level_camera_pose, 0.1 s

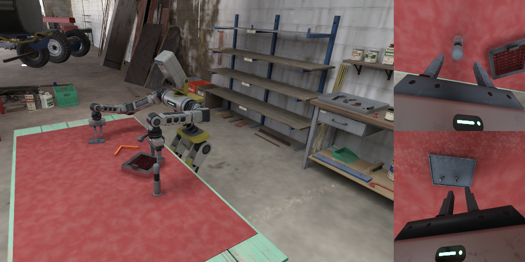R -710 827 1757, 1 100 -6, 86 2 50, 26. L -191 669 1160, 0 100 0, -53 0 85, 70. Base. Camera 894, 1 40 91, 100 -3 0
R323707689501600494586502550026 L452667540500600500447500585070 B500500500

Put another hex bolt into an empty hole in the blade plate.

R319710693500600499592500539026
